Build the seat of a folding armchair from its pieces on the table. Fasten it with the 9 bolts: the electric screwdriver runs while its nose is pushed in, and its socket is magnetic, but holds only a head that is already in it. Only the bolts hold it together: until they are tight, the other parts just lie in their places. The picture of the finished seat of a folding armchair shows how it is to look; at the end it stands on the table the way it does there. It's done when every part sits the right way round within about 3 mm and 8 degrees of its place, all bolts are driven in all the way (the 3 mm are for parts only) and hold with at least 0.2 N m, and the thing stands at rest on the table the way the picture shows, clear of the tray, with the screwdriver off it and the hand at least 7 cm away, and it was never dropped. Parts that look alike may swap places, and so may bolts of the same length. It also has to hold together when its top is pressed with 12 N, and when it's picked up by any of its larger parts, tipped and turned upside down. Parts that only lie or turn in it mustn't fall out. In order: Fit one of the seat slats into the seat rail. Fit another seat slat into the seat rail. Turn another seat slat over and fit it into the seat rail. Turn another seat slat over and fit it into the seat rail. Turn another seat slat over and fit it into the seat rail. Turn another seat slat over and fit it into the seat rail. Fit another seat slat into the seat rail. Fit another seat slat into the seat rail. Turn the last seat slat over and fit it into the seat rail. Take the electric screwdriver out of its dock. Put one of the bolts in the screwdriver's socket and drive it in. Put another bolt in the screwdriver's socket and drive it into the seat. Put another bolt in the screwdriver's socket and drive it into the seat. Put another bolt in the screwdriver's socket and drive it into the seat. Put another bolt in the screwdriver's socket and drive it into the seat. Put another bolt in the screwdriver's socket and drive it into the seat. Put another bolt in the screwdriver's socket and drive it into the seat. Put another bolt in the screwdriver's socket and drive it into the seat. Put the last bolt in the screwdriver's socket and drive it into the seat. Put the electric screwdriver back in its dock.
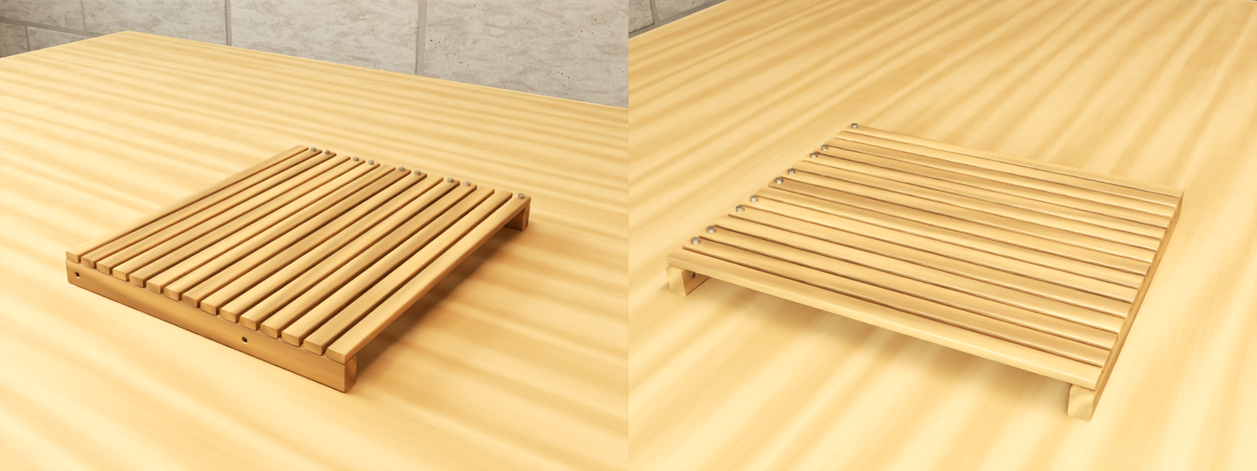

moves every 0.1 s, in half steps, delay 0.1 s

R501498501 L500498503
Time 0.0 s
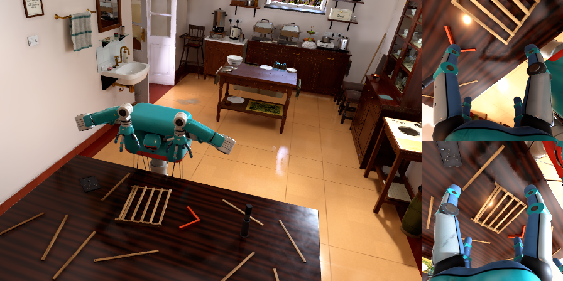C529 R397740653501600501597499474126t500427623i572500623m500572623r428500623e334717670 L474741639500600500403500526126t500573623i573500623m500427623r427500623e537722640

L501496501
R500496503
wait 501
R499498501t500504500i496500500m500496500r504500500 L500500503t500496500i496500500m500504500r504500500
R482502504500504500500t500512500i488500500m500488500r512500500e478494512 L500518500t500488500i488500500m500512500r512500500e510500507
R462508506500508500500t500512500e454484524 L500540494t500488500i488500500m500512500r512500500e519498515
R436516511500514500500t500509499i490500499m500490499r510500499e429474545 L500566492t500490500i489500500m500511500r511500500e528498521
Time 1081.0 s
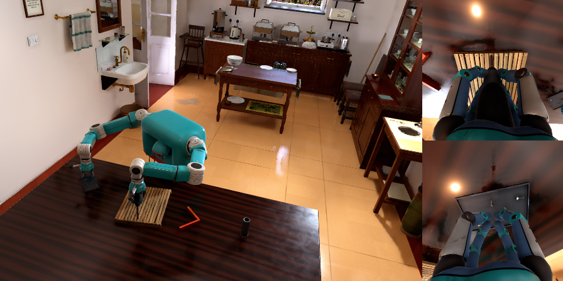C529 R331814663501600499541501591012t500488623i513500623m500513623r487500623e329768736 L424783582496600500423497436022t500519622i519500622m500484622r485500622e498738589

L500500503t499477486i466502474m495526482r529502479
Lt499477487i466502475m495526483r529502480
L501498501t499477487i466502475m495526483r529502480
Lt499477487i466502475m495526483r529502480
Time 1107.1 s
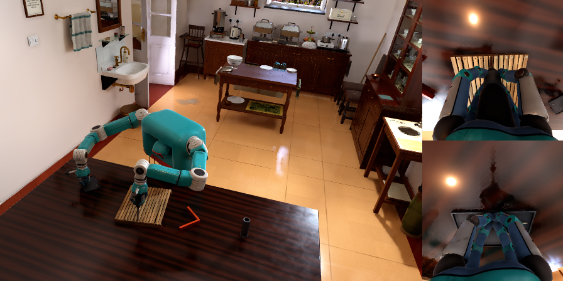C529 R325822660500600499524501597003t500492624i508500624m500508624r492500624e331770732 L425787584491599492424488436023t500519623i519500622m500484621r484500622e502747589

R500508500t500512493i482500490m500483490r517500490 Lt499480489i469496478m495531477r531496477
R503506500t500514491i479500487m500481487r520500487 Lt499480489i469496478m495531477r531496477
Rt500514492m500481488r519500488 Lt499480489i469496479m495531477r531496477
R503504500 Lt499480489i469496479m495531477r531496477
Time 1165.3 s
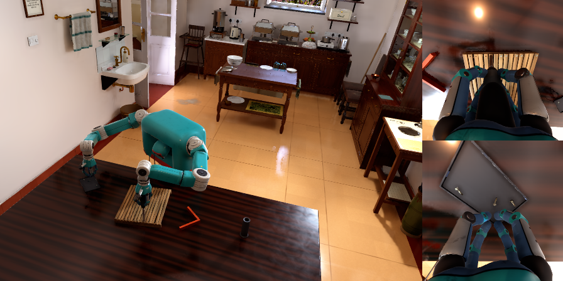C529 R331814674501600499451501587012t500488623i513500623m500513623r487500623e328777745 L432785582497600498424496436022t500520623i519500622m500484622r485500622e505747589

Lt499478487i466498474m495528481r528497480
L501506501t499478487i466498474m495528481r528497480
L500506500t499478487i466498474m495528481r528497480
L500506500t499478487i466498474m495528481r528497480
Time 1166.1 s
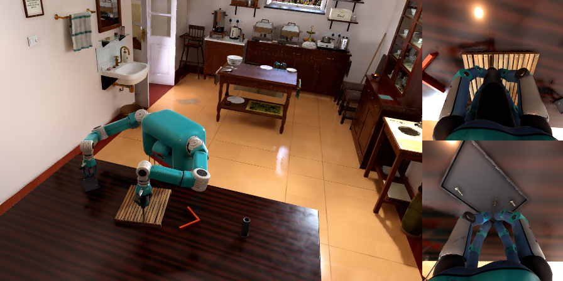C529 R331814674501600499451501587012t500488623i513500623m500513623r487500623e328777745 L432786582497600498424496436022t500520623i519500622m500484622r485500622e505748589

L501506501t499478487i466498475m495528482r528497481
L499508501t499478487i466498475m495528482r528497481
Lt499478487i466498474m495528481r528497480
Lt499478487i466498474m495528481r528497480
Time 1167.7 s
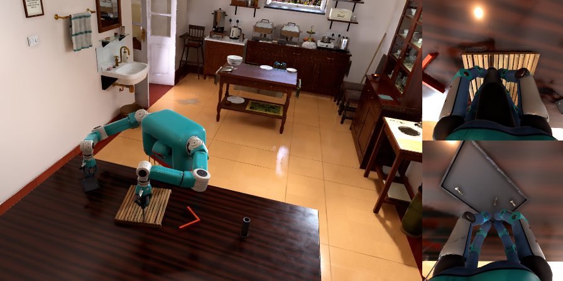C529 R331814674501600499451501587012t500488623i513500623m500513623r487500623e328777745 L432787582496600498424496436022t500520623i519500622m500484622r485500622e505748589

L508510509493500507500t499478487i466498475m495528481r528498481
L508510509496500507500t499478487i466498475m495528481r528498481
L506512503498500504500t499478487i466498475m495528481r528498481
Lt499478487i466498475m495528481r528498481
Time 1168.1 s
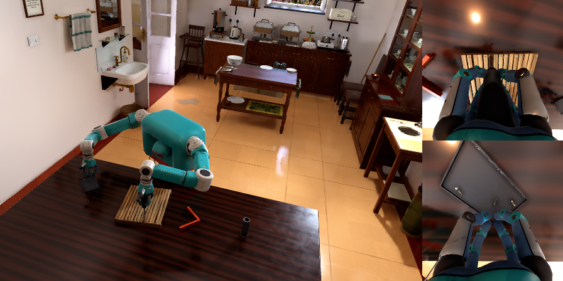C529 R331814675501600499451501587012t500488623i513500623m500513623r487500623e328777745 L434787584492599493424489436022t500520622i519500622m500484621r485500622e509748589

Lt499478487i466498475m495528481r528498481
Lt499478487i466498475m495528481r528498481
Lt499478487i466498475m495528481r528498481
Lt499478487i466498475m495528481r528498481
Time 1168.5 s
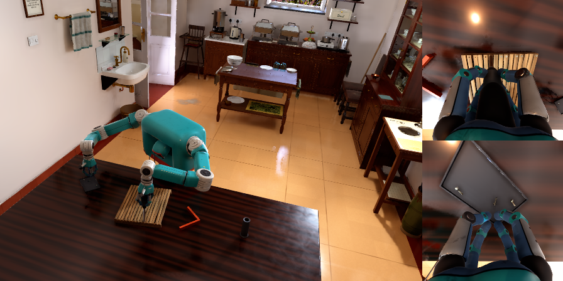C529 R331814675501600499451501587012t500488623i513500623m500513623r487500623e328777745 L434787584491599493424489436022t500520622i519500622m500484621r485500622e509748589

Lt499478487i466498475m495528481r528498481
Lt499478487i466498475m495528481r528498481
L501512501t499478487i466498475m495528481r528498481
Lt499478487i466498475m495528481r528498481
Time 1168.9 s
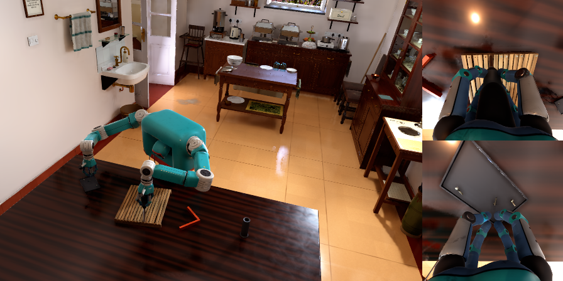C529 R331814675501600499451501587012t500488623i513500623m500513623r487500623e328777745 L434787584491599493424489436022t500520622i519500622m500484621r485500622e509748589

L500510500t499478487i466498475m495528481r527498481
Lt499478487i466498475m495528481r527498481
L500510500t499478487i466498475m495528481r527498481
L500512500t499478487i466498475m495528481r527498481
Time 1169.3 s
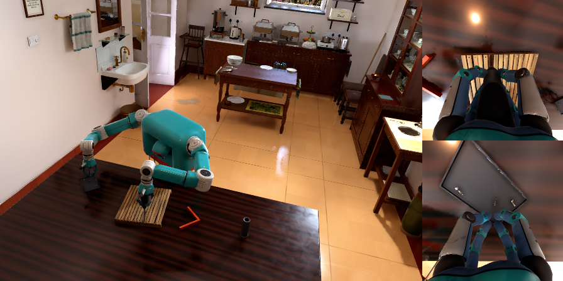C529 R331814675501600499451501587012t500488623i513500623m500513623r487500623e328777745 L434787584492599493424489436022t500520622i519500622m500484621r485500622e509748589

Lt499478487i466498475m495528481r527498481
Lt499478487i466498475m495528481r527498481
Lt499478487i466498474m495528481r527498481
Lt499478487i466498474m495528481r527498481
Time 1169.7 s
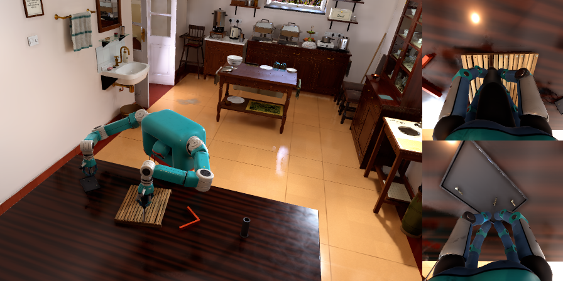C529 R331814675501600499451501587012t500488623i513500623m500513623r487500623e328777745 L434788584492599493424489436022t500520622i519500622m500484621r485500622e509748589

Lt499478487i466498474m495528481r527498481
Lt499478487i466498475m495528481r527498481
Lt499477487i466498475m495527482r527498481
Lt499478487i466498475m495527482r527498481
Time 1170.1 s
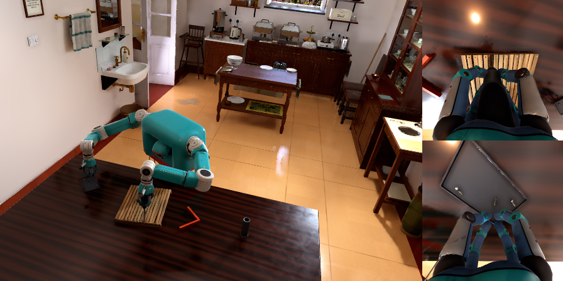C529 R331814675501600499451501587012t500488623i513500623m500513623r487500623e328777745 L434788584492599493424489436022t500520623i519500622m500484621r485500622e509748589

Lt499478487i466498475m495528482r527498481
Lt499478487i466498474m496528481r527498481
Lt499478487i466498474m496527481r527498481
Lt499478487i466498475m496527482r527498481
Lt499477487i466498475m496527482r527498481
Lt499477487i466498475m496527482r527498481
Lt499477487i466498475m496527482r527498481
Lt499477487i466498475m496527482r527498481
Lt499477487i466498475m496527482r527498481e500526500
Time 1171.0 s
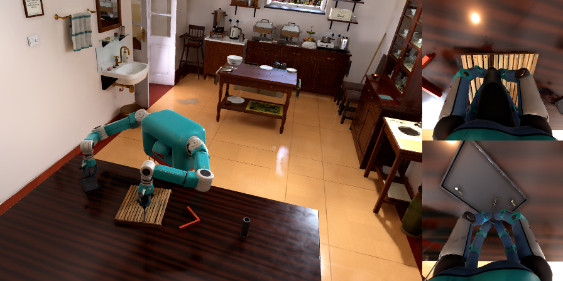C529 R331814675501600499451501587012t500488623i513500623m500513623r487500623e328777745 L434788584492599493424489436022t500520623i519500622m500485621r485500622e509748589

Re499494501 Lt499477487i466498475m496527482r527498482
Lt499477487i466498475m496527482r527498482
Lt499482491i471498481m495520489r519497489
Lt499487494i478498488m495514493r513497494
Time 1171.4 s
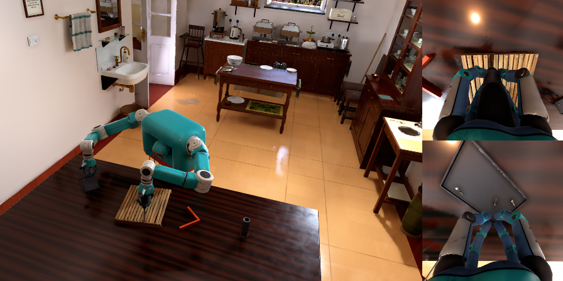C529 R331814675501600499451501587012t500488623i513500623m500513623r487500623e328776745 L434788584492599493424489436022t500520623i519500622m500484621r485500622e509750589

L500512500t499489496i483499492m496510496r509497496
Lt499491497i486499494m497508497r506498497
Lt500495498i492499497m498505498r504499498
L501512499499500501500t500499500i499500500m500501500r501500500
Lt500501500i501500500m500499500r499500500
L500512497499500501500t500502500i502500500m500498500r498500500
L499512496496500501500t500496498i497500499m500503499r503500499
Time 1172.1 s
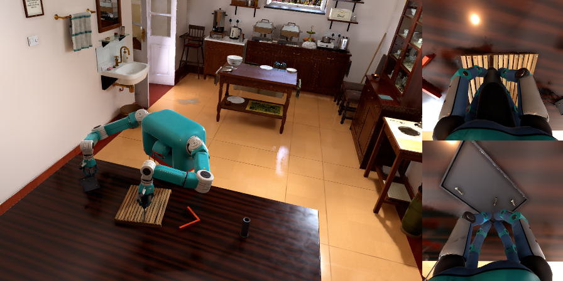C529 R331814675501600499451501587012t500488623i513500623m500513623r487500623e328776745 L434788584491599492424488436026t500521623i521500623m500482622r483500622e509750589

Li495500499m500505499r505500499
L500510497497500500500
L502510496
Lr505500498
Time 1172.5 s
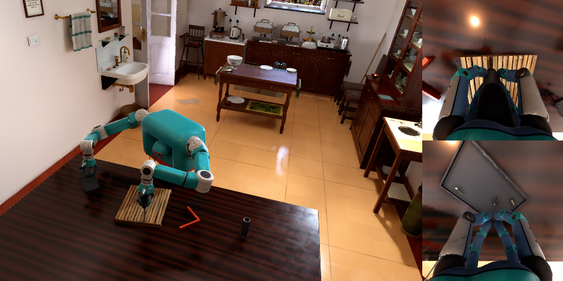C529 R331814675501600499451501587012t500488623i513500623m500513623r487500623e328776745 L433788584490599490424486436026t500520622i521500623m500481623r483500623e509750589

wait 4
Lt500495498i493500497m500509496r508500496
Lt500488495i482500491m500519490r518500490
Lt500480489i472500482m500530481r528500481
Lt500478487i468500479m500533477r532500477
L501508499
L501500499
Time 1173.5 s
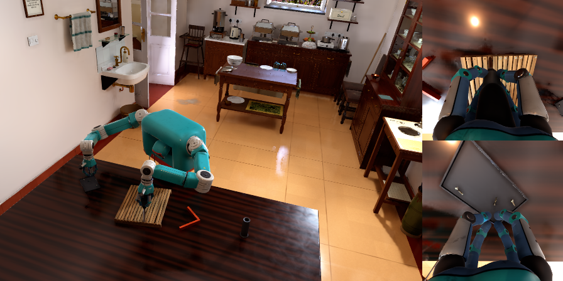C529 R331814675501600499451501587012t500488623i513500623m500513623r487500623e328776745 L433788584490599490424486437023t500518622i519500622m500482622r484500622e509750589

L501494499
L501494499
Lr530499478
Lr530499478
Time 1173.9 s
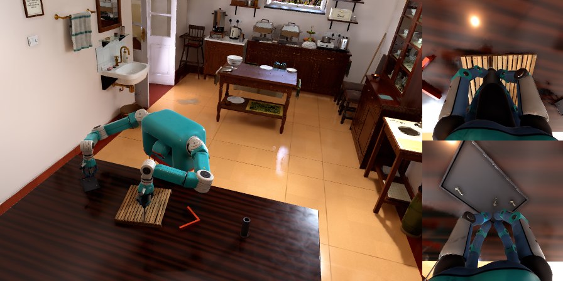C529 R331814674501600499451501587012t500488623i513500623m500513623r487500623e328776745 L433787584490599490424486437023t500518622i520500622m500482622r485500622e509750589

Li469499479r530499478
Li469499479r530499478
Li469499479r530499478
Li469499479r530499478
Li469499479r530499478
Li469499479r530499478
Li469499479r530499478
Li469499479r530499478
Li469499479r530499478
Li469499479r530499478
Li469499479r530499478
Li469499479r530499478
Li469499479r530499478
Li469499479r530499478
Li469499479r530499478
Li469499479r530499478
Li469499479r530499478
Li469498479r530499478
Li469498479r530498478
Li469498479r530498478
Li469498479r530498478
Li469498479r530498478
Li469498479r530498478
Li469498479r530498478
Li469498479r530498478
Li469498479r530498478
Li469498479r530498478
Li469498480r530498478
Li469498480r530498478
Li469498480r530498478
Li469498479r530498478
Li469498479r530498478
Li469498480r530498478
Li469498480r530498478
Li469498480r530498478
Li469498480r530498478
Li469498480r530498478
Li469498479r530498478
Li469497479r530498478
Li469497479r530498478
Li469497480r530497478
Lt500479488i469497480r530497478
Li469497479r530497478
Li469497479r530497478
Li469497479r530497478
Li469497479r530497478
Li469497479r530497478
Li469497479r530497478
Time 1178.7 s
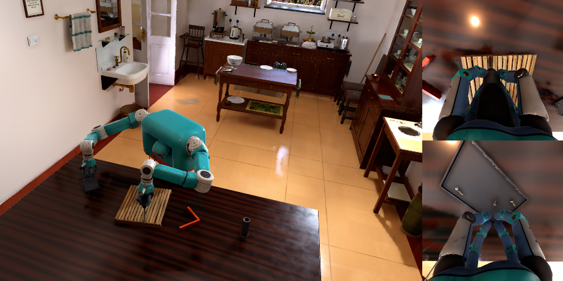C529 R331814674501600499451501587012t500488623i513500623m500513623r487500623e328776745 L433787584490599490424486436023t500518622i520500622m500482622r485500622e509750589

Li469497479r530497478
Li469497479r530497478
Li469497479r530497478
Li469497479r530497478
Li469497479r530497478
Li469497479m500533477r530497478
Li469497479r530497478
Li469497480r530497478
Li469497479r530497478
R499498496500504500500 Li469497479r530497478
R493506487500510500500 Li469497479r530497478
R489512480500518500500 Li469497479m500533476r530497478
R487518474500522500500 Li469497479r530497478
R487518474500520500500 Li469497479r530497478
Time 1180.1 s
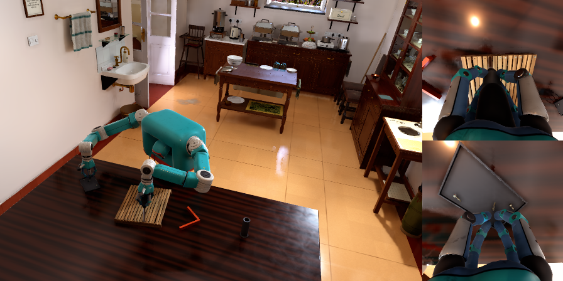C529 R329816672501600499458501591012t500488623i513500623m500513623r487500623e329777743 L433787584490599490424486436023t500518622i520500622m500482622r485500622e509750589

R492516486500512500500 Li469497479r530497478
R496512496 Li469497479r530497478
R500512500 Li469497479r530497478
R501510501 Li469497479r530497478
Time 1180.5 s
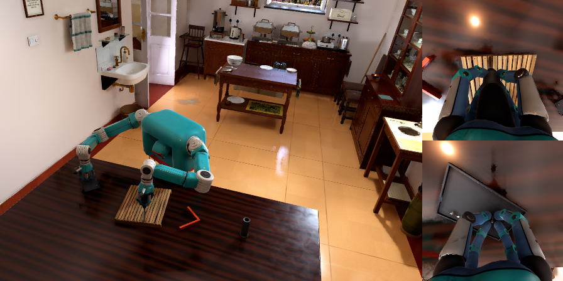C529 R327820668501600500467501594012t500488623i513500623m500513623r487500623e331778740 L433787584490599490424486436023t500518622i520500622m500482622r485500622e509750589

Li469497479r530497478
Li469496479r530497478
Li469496479r530497478
Li469496479r530497478
Li469496479r530497478
Li469496479r530497478
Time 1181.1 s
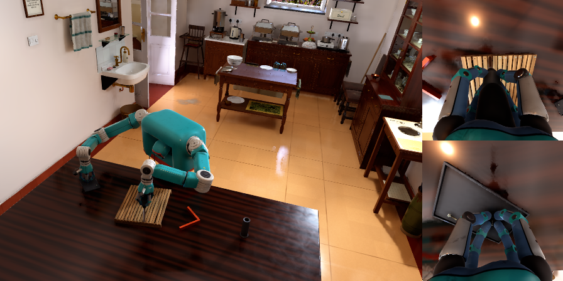C529 R327822668501600499467501594012t500488623i513500623m500513623r487500623e331779740 L433787584490599490424486436023t500518622i520500622m500482622r485500622e509750589

Lt500480488i469496479r530496478
R500498500500502500500 Li469496479r530496478
R500500500 Li469496479r530496478
R500502500 Li469496479r530496478
R500502500t500504500i497500500m500497500r504500500 Li469496479r530496478
Rt500505500i495500500m500495500r505500500 Li469496479r530496478
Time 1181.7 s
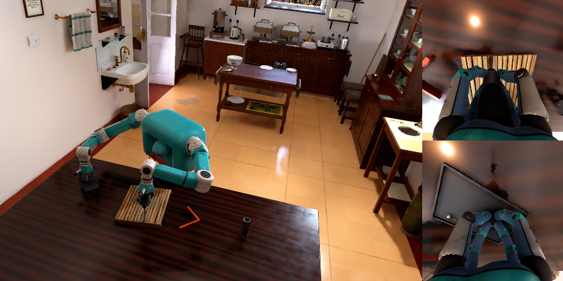C529 R327823668501600499468501595012t500488623i513500623m500513623r487500623e331779740 L433787584490599490424486436023t500518622i520500622m500482622r485500622e509750589

Rt500505500i495500500r505500500 Li469496479r530496478
R500502500t500505500i495500500m500495500r505500500 Li469496479r530496478
Rt500505500i495500500m500495500r506500500 Li469496479r530496478
R501502501i494500500m500494500 Li469496479r530496478
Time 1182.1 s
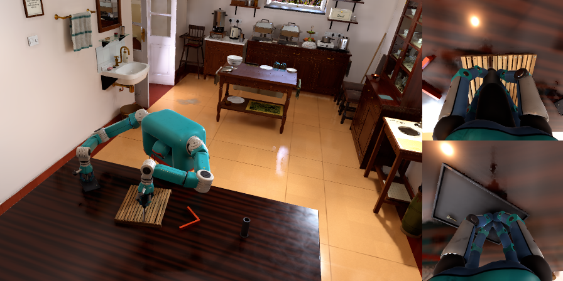C529 R327823668501600499468501595003t500493624i509500624m500509623r492500624e331779740 L433787584490599490424486436023t500518622i520500622m500483622r485500622e509750589

R501502501t500506497i493500496m500493496r507500496 Li469496479r530496478
R501504501500500500500t500512494i485500492m500486492r515500492 Li469496479r530496478
R501502501t500516491i479500487m500481488r520500487 Li469496479m500533475r530496478
R501496501 Li469496479r530496478
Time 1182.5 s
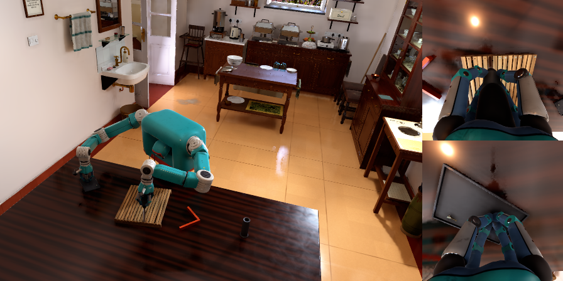C529 R327822668501600499468501595000t500494624i507500624m500506624r494500624e331779740 L433787584490599490424486436023t500518622i520500622m500483622r485500622e509750589

R501498501 Li469496479r530496478
R500504500t500515491m500482488r519500488 Lt500480489i469496479r530496478
R500500500i481500488 Li469496479r530496478
Li469496479r530496478
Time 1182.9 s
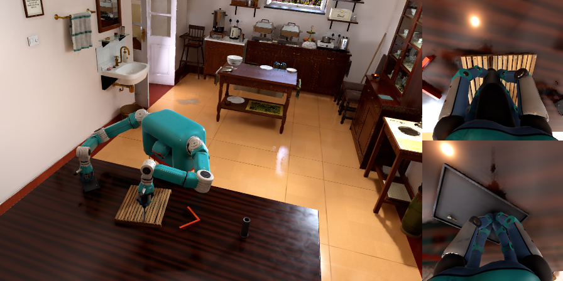C529 R327822668501600499468501595000t500494624i506500624m500505624r494500624e331779740 L434787584490599490424486436023t500518622i520500622m500483622r485500622e509750589

Li469496479r530496478
R501500501 Li469496479r530496478
Li469496479r530496478
Li469496479r530496478
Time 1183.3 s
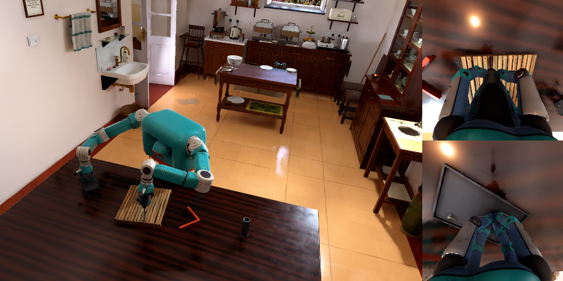C529 R327822668501600499468501595000t500494624i507500624m500505624r494500624e331779740 L433787584490599490424486436023t500518622i520500622m500483622r485500622e509750589

Li469496479r530496478
Li469496479r530496478
Li469496479r530496478
Re537566484 Li469496479r530496478
Li469496479r530496478
R500508503 Li469496479r530496478
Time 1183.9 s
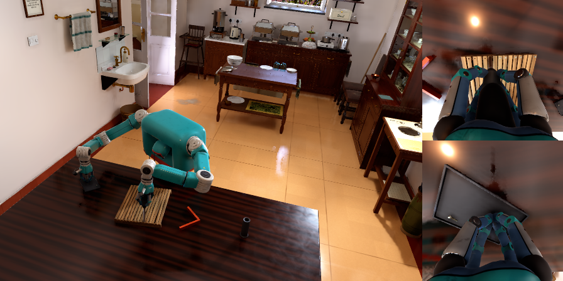C529 R327822668501600498467502595000t500494624i506500624m500505623r495500624e334785739 L433787584491599490424486436023t500518622i520500622m500483622r485500622e509750589

R499500501 Li469496479r530496478
Li469496479r530496478
Li469496479r530496478
Li469496479r530496478
